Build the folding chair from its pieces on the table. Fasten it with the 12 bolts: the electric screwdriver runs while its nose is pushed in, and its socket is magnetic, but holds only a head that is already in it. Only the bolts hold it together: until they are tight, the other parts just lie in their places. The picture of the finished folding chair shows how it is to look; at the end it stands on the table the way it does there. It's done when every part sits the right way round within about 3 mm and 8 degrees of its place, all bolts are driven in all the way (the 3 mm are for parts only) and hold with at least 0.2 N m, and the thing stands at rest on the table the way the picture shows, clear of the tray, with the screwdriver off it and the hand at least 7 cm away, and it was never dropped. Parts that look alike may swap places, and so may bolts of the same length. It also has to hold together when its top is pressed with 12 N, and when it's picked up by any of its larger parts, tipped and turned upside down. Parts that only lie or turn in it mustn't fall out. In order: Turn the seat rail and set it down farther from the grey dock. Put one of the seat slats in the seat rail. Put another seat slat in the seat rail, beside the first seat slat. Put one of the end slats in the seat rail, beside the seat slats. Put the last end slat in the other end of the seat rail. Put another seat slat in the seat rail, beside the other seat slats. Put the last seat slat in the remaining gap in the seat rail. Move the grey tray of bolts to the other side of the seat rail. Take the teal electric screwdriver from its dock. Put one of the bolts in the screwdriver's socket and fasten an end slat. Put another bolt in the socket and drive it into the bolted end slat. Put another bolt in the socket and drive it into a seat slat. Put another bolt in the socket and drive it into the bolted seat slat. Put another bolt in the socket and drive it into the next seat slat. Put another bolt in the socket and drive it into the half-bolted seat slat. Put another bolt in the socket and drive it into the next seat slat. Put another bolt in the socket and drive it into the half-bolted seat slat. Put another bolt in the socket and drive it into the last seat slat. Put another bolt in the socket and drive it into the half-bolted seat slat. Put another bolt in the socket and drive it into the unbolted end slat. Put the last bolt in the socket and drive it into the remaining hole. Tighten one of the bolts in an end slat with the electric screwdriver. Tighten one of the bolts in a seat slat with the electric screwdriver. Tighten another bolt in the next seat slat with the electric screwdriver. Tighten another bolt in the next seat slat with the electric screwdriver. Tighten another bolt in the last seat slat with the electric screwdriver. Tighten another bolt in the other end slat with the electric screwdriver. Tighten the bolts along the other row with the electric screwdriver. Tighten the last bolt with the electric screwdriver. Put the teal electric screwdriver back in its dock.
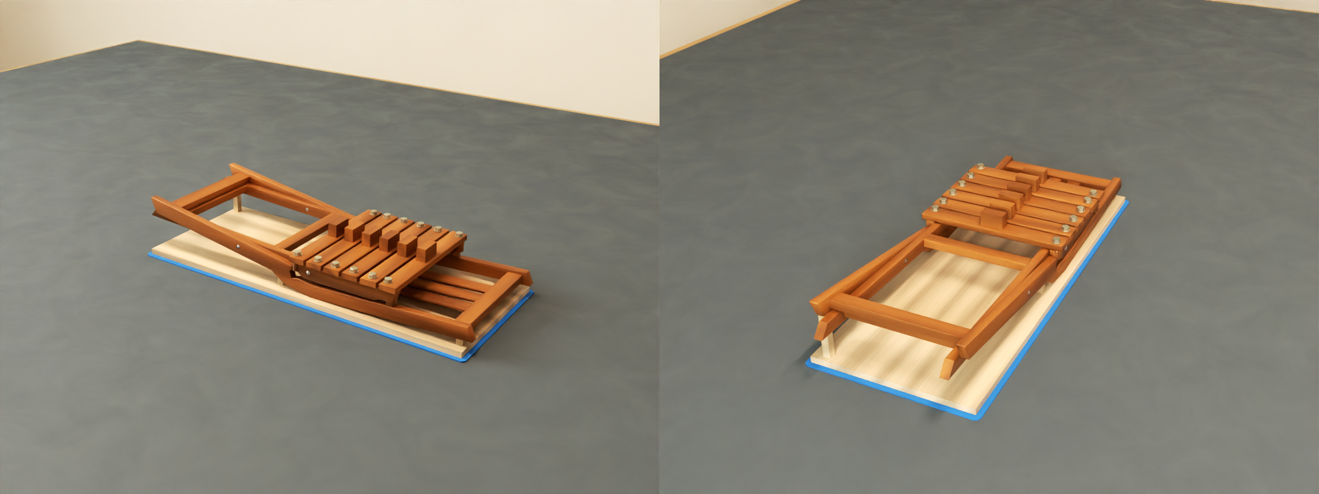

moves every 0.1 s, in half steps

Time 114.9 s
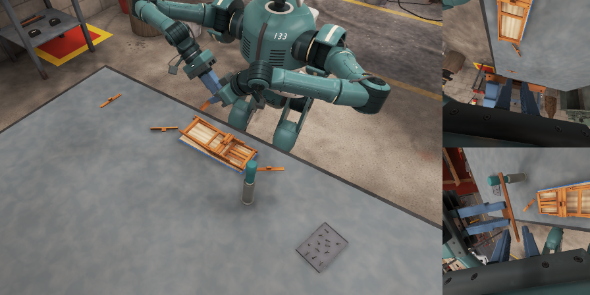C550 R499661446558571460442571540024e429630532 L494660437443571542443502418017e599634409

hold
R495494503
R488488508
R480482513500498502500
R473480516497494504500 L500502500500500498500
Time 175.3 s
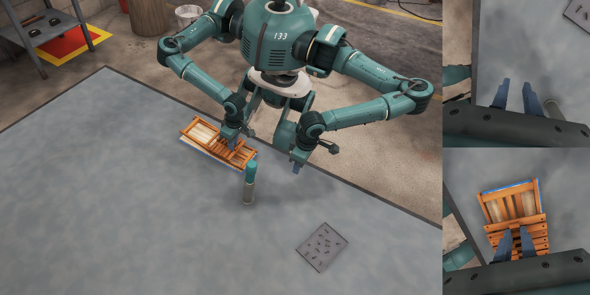C550 R512726443500600500442500418017e455650488 L566712407500600501443501418026e639644420

hold
R500502500
hold
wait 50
R500502500500500500515
R500502500500500500509
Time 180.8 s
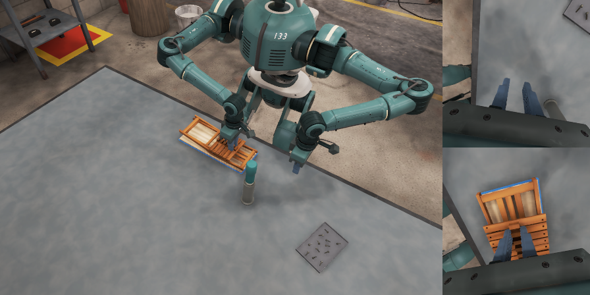C550 R512727443500600500442500418021e455651488 L566712407500600501443501418026e639644420

hold
hold
R500496500 L501498494500496500540
R500490500 L503496484500490500540
R498480502 L507494469500480500540
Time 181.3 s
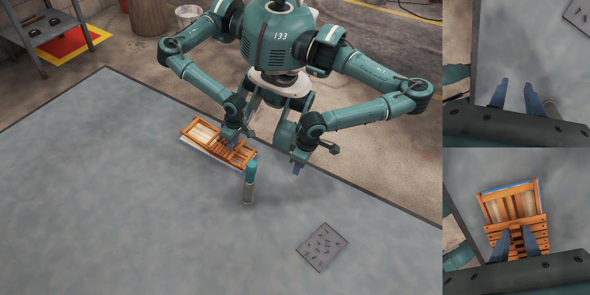C550 R512726443500600500442500418026e455650488 L566712405500600501446501416035e639644420

R495468505 L512494451500468500540
R486460512 L518492432500458500540
R473458518 L522488419500448500540
R457460527 L526486409500442500540e489490494
R449466538 L527486405498440500538
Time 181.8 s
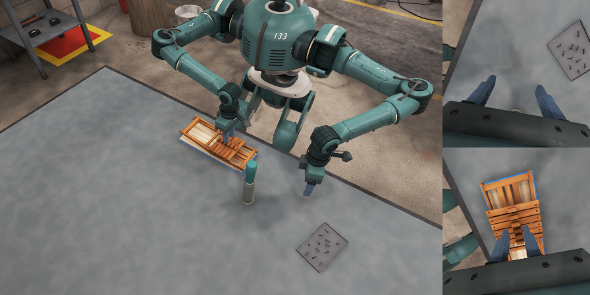C550 R506716447500600500442500419026e450644493 L571710387500600501483501402080e638643420

R444474541 L527484401498438500500
R447484537 L527486403500438498500
R456490529 L527488403500438500500
R470494519 L525488403498440500500
R484496511 L524488411498444500500
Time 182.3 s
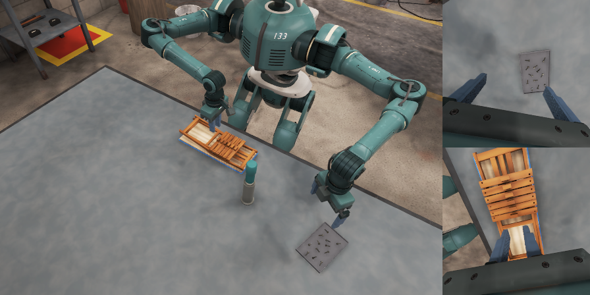C550 R494712455500600500442500418026e440642505 L578706362500600501538501407109e630642415

R493498505 L522490423498452500500
L516492440498462500500
L511494459498474500500
L506498479500486500500
hold
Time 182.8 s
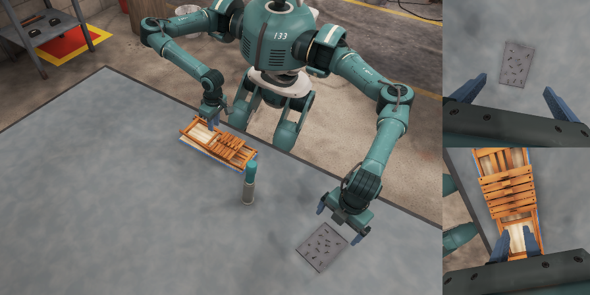C550 R493712456500600500442500418026e439641506 L582704348499600501564501423109e621642412

L500500498
hold
hold
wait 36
L500502500
L500510500
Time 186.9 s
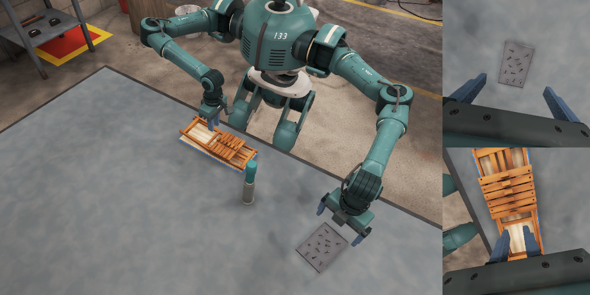C550 R494712456500600500442500418026e439641506 L582704348500600501564501423109e621642412

L498524500
L496546499e490510496
Re502496500 L494566499
L494576497
L496576499
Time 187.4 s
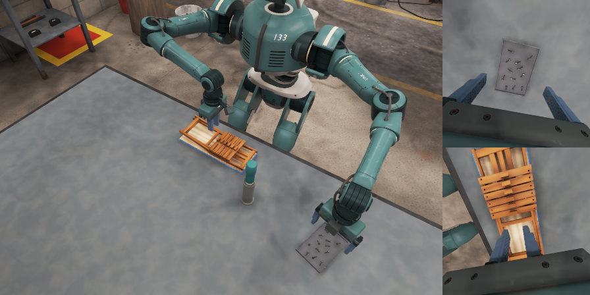C550 R494712456500600500442500419026e439641506 L581719347500600501564501423109e618646411

L498572502
L498564500
L500556500
L498548500
L500536500
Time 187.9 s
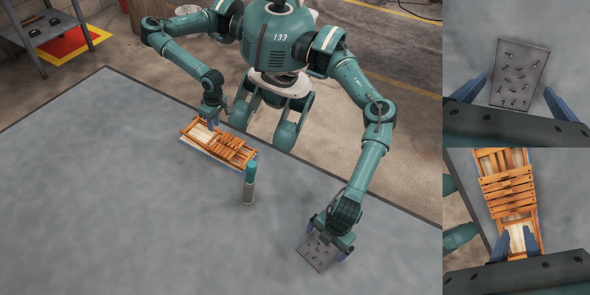C550 R494712456500600500442500418026e439641506 L581734347500600501564501423109e615654410

L500524500
L500516500
hold
L500504500
L500502500
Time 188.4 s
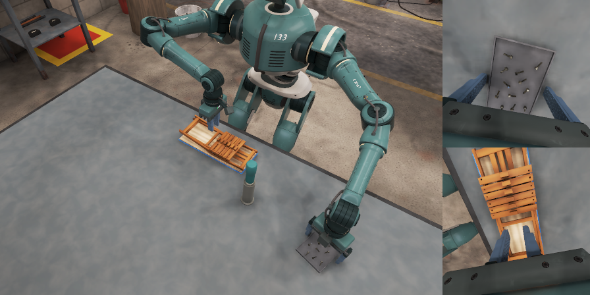C550 R494712456500600500442500418026e439641506 L581737347500600500564500423109e614656410

L500502500500500498471
hold
hold
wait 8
L500500500
L500498500
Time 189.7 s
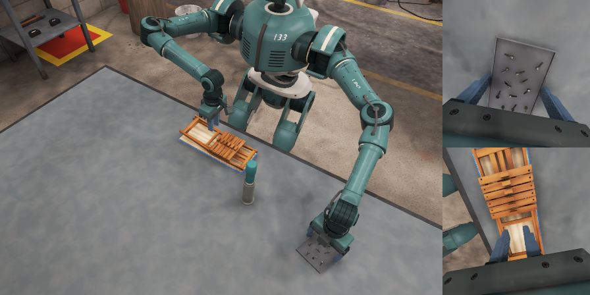C550 R494712456500600500442500418026e439641506 L581737347501600500564500423095e613656409

L500492500
L500484500
L500472500
L498460500
L498450498
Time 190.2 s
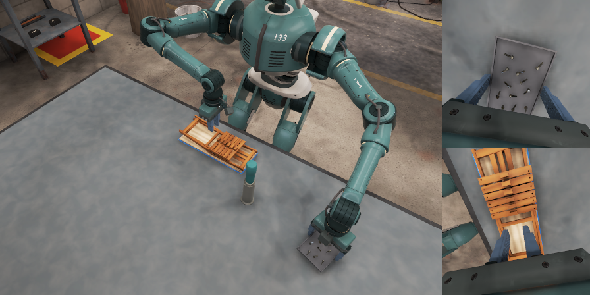C550 R494712456500600500442500418026e439641506 L581733348501600501564500423095e615654410

L498448498
L498450500
L498452502
L500452502
L500444500
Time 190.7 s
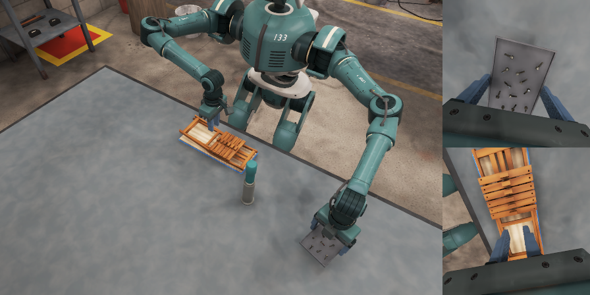C550 R494712456500600500442500418026e439641506 L581722347500600501564500423095e617649410

L502436500
L500422500
L498410502e507462505
L498400502
L498394500
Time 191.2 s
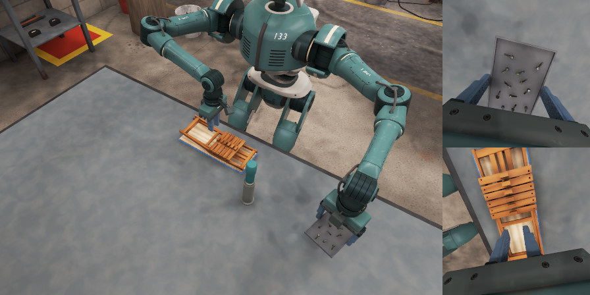C550 R494712456500600500442500418026e439640506 L581702347500600501564500423095e619641411

L500394500
L498390502
L497400504
L500414502
L502436500e489472504
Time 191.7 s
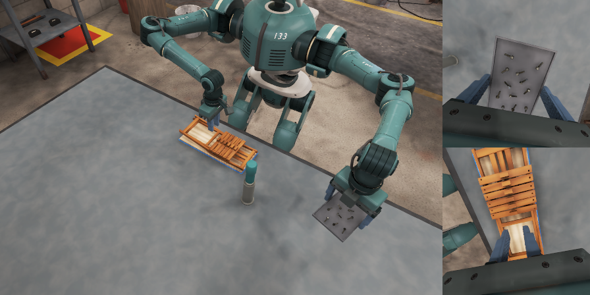C550 R494712456500600500442500418026e439640506 L581678348500600501564501423095e617632412

L500454502
L500474502
hold
hold
L500492502
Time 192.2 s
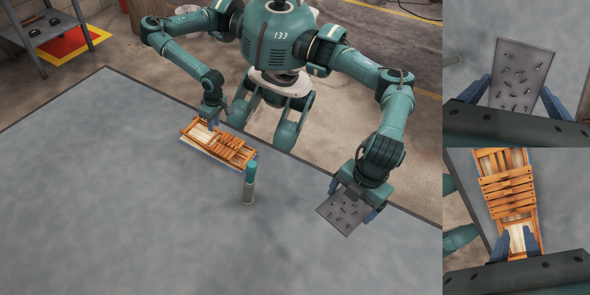C550 R494712456500600500442500418026e439640505 L581673347500600501564501423095e616630413

L500492502
B500499500
B500495500
B500488500
B500482500
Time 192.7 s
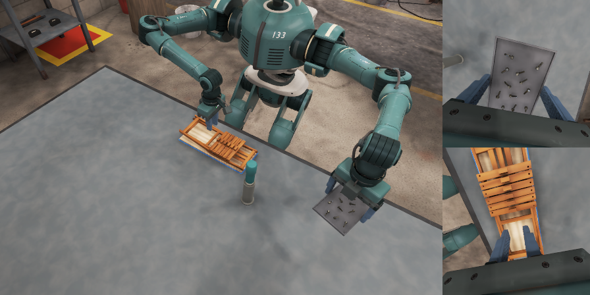C550 R491712458500600500442500418026e438640507 L579673349500600501564501423095e614630414

B500477500
B500472500
B500468500
B501465500
B501464500
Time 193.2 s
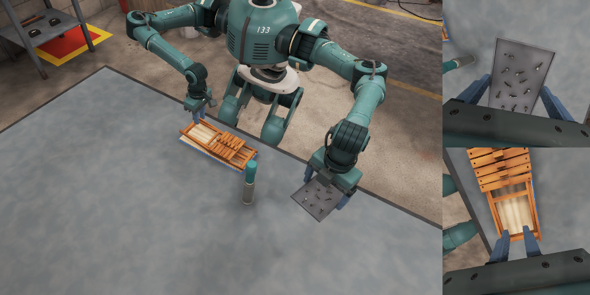C550 R478712467500600500442500418026e425640515 L565672358500600501564501423095e602630422

B500463500
B500463499
B500465499
B500467500
B500471500
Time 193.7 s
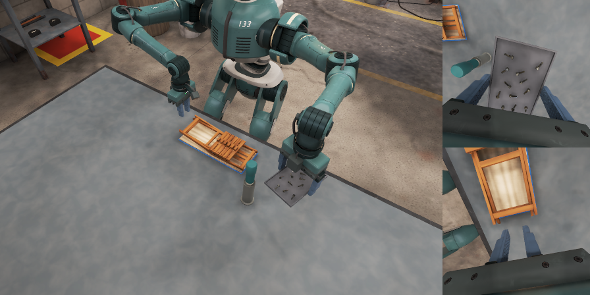C550 R463712477500600500442500419026e410640526 L550672368500600501564500423095e586630432

B500476500
B500481500
B500487500
B501493500
hold
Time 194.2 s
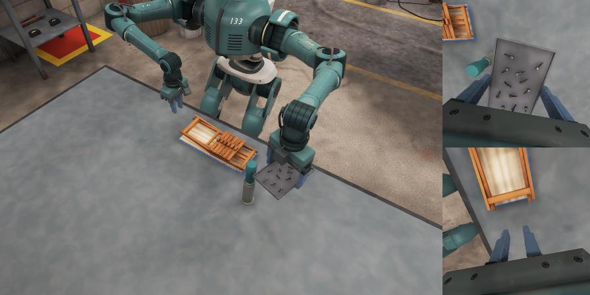C550 R456712481500600500442500419026e402640531 L543672373500600501564500423095e579630438

hold
hold
hold
hold
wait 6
R495500505 L497492504
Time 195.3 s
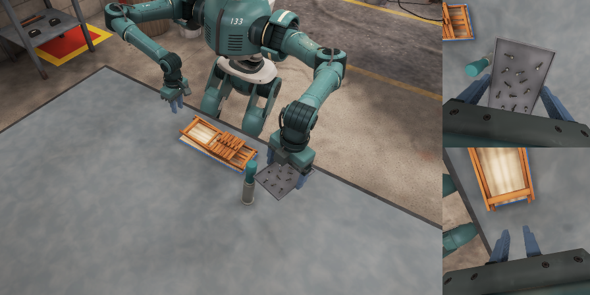C550 R456712481500600500442500419026e402640531 L544672372500600501564501423095e579630437

R484500511 L492492511
R468500523 L482492519
R449498536 L473492530
R431498549 L465492539
R417500557 L457492547
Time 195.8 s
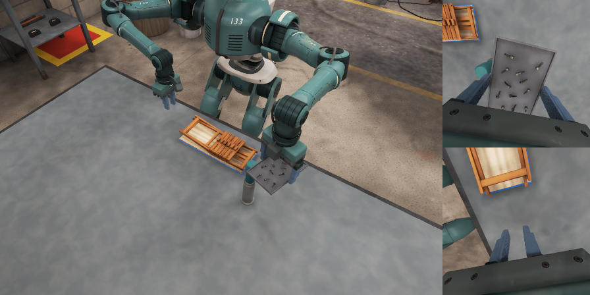C550 R446712488500600500442500419026e396640541 L538673378500600501564500423095e581629438

R412502562 L451492550
R409502566 L448494552
R409500566e477500608 L450494552
R408500565 L452492553
R410498564 L452492553
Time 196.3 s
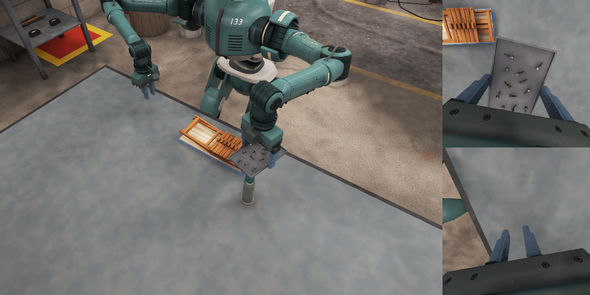C550 R423712504500600500442500419026e388642569 L526673391501600501564500423095e582629439

R408500563 L450492552e490488500
R408500561 L448494552
R410500564 L448494552
R410500564 L450494552
R410500564 L450494552
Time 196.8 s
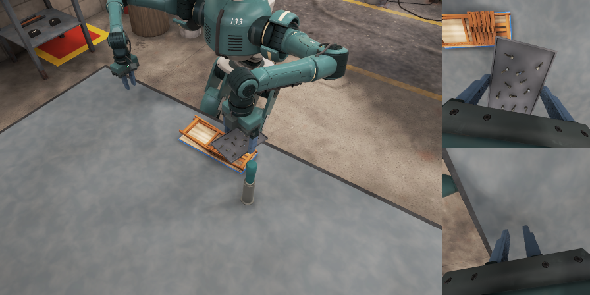C550 R399712520500600500442500419026e390646594 L513672404501600501564500423095e578627438

R414500560 L450494552e476486498
R424500552 L451492550
R440500540 L453490549
R458500529 L453494551
R477498518 L452494553
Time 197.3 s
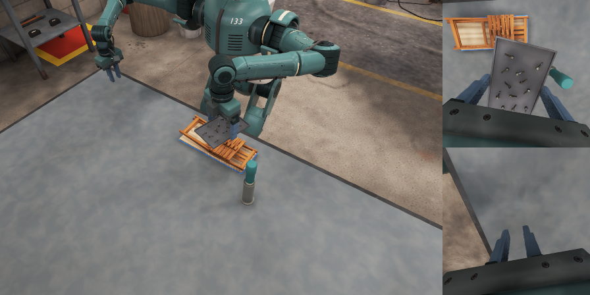C550 R382712533501600500442500419026e394648606 L500672417501600501564500423095e571624438

R491498507 L451494550
R498500502 L451492550e461482501
L450494552
L450492552
L450496552
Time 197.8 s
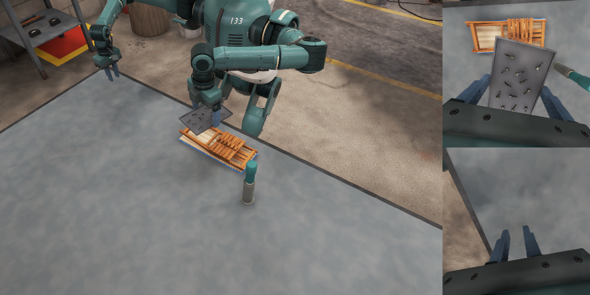C550 R380712534500600500442500419026e394648607 L487672430501600501564500423095e561621438

L450494552
L452494553
L452492553
L451494550e451486514
L451494550
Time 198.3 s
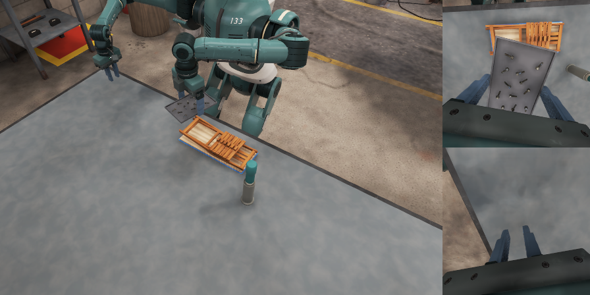C550 R380712534500600500442500419026e394648607 L474672444501600501564500423095e549619440

L451494550
L451492550
L451494550
L451494550
L450494552
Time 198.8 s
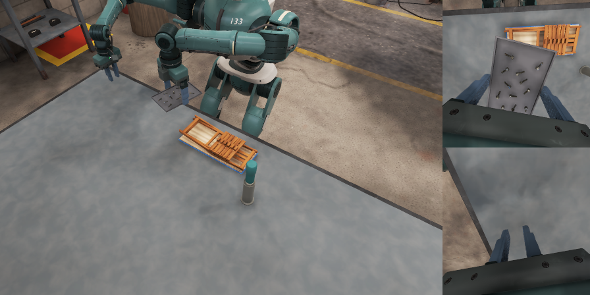C550 R380712534500600500442500419026e394648607 L461672456501600500564500423095e535617444

L450494552
L453494551
L453494551
L453494551
L450494552e449494538
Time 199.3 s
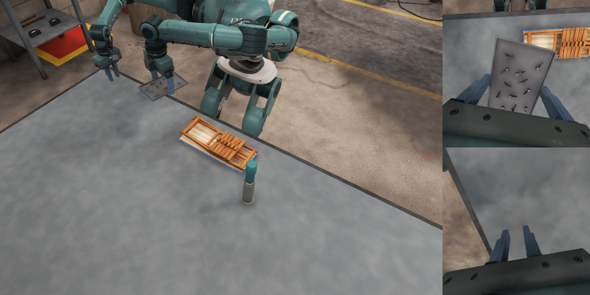C550 R380712534500600500442500419026e394648607 L448672470501600500564500423095e520617452

L453494551
L453496551
L453498549
L458506543
L468516535
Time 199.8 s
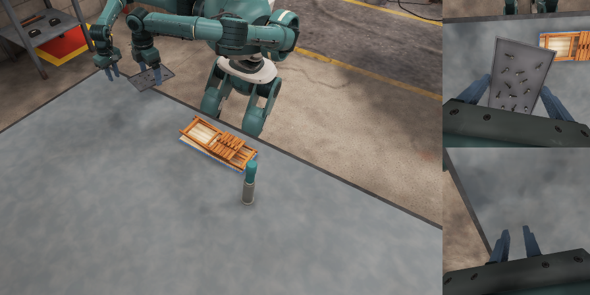C550 R380712534500600500442500419026e394648607 L435673482501600500564499423095e508618462

L478532523
L488546512
L495558503
L500562502
L502564500
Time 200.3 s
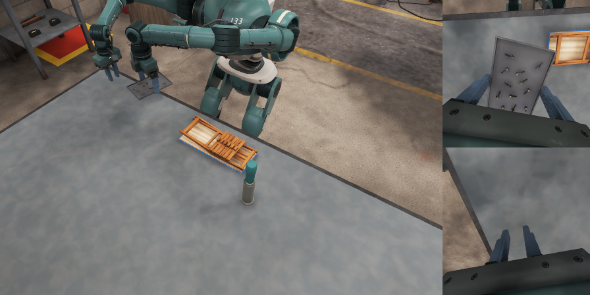C550 R380712534500600500442500419026e394648607 L432687485501600500564499423095e503624463

L502562500
L502564500
L500564500
L502564500
L502560500
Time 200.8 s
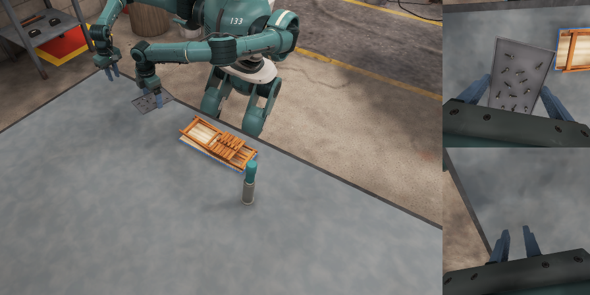C550 R380712534500600500442500419026e394648607 L432705485501600500564499423095e501633461

L502558502
L500554502
L500548502
L500538500
L502534500
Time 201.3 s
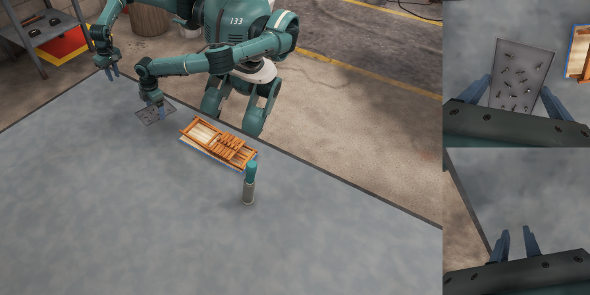C550 R380712534500600500442500419026e394648607 L432720485501600500564499423095e499642462

L502532498
L502532500
L500532500
L500530500
L500526500
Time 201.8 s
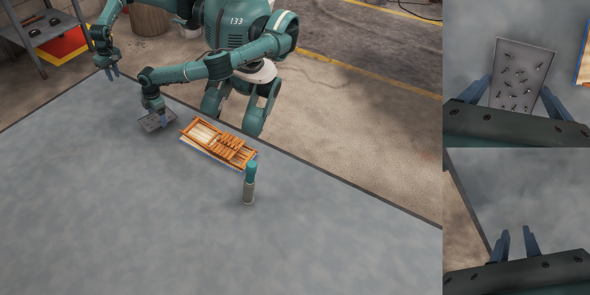C550 R380712534500600500442500419026e394648607 L433730485501600500564499423095e498648462

L500522500
L500518500
L502512500
L500506502
L500502500
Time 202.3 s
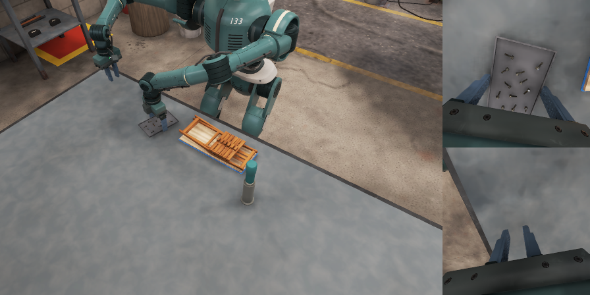C550 R380712534500600500442500419026e394648607 L433736485501600500564499423095e498651463

L500500500
hold
hold
L500500500500500500514
L500500500500500500512
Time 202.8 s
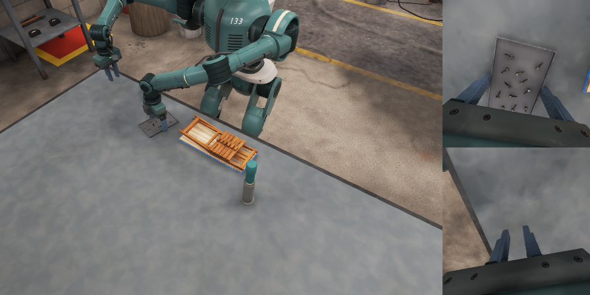C550 R380712534500600500442500419026e394648607 L432737485501600500564500423098e498652463

hold
hold
hold
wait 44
L500498500
L500490500
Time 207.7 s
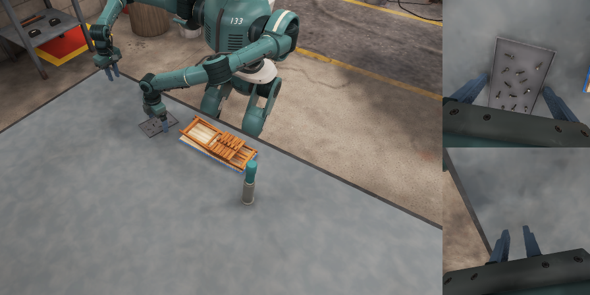C550 R380712534500600500442500419026e394648607 L433737485501600500564500423107e498652463

L500478500
L500464500e500470498
Re500496500 L500450500
L502438498
L509432493500504500500
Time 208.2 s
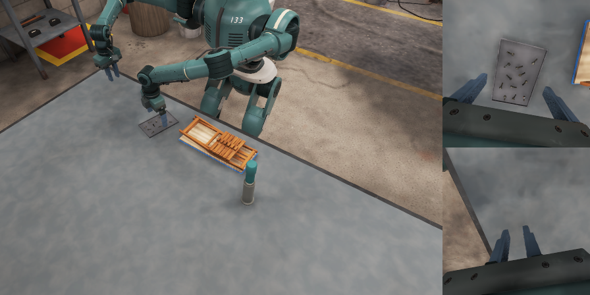C550 R380712534500600500442500419026e394648607 L433727485501600500564500423107e499645462

L520426481500510500500
R502498498500500500484 L532432465500516498460
R510498492500502500500 L547438451500522498460
R520494481500504500500 L557444441500528500460
R534492469500506500500 L562448434500530500464
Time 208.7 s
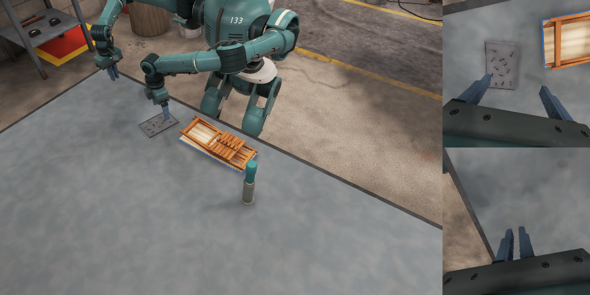C550 R382711532500600500441500419010e394647605 L442709476501600500551500414089e510633452

R546488457500510500500 L565448430500532500500
R560486445500512500500 L565448432500532498500
R568484437500514500500e483480436 L565446430500532498500
R572484433500514500500 L565446428500532498500e580474473
R570482433500516500500 L565448430500532500500
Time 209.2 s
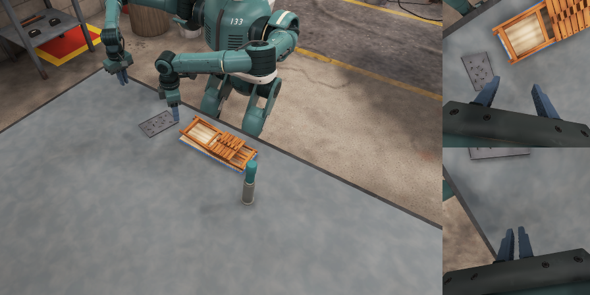C550 R397708518500600500432500426010e390643592 L459695457501600500524500403062e531627442

R574482434500516500500 L567446430500532500500
R572484433500514500500 L567450430500532498500
R574482434498514498500 L565448428500532498500
R574482434498516498500 L565448430500532498500
R574484436500516500500 L565450430500532500500
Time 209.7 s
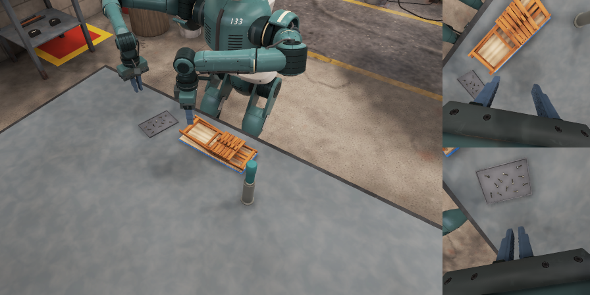C550 R417703500500600500423500436010e389638569 L476681439501600501495501400062e551624437

R569488439500514500500e517478412 L565454428500530500500
R561488443500512500500 L570464425500528500500
R548490456498510500500 L572476425498528498500e557502500
R534492469498506500500 L572490423498526498500
R522494479498504500500 L574500424500522500500
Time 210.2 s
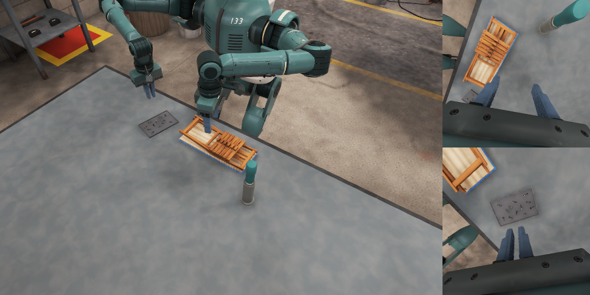C550 R431700487500600500417500444010e393634551 L494673420501600500470501405062e567624437

L576508422500522500500
L576508422500522500500
L574508424498522498500
L574510425498520498500e532510505
L564510434500518500500
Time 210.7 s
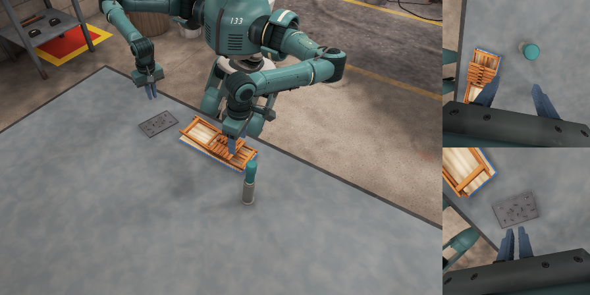C550 R432700486500600500416499445010e393634550 L514676400501600501452501412062e578629437

L554506444500516500500
L537506460498512500500
L523504475498506500500
L510502490
hold
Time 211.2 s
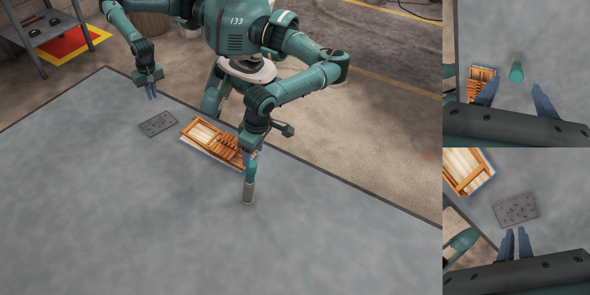C550 R432700486500600500416499445010e393634550 L523677391500600501445501417062e581631438

hold
L500500500
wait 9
L500502500
L500508500
L500520500
L502532498
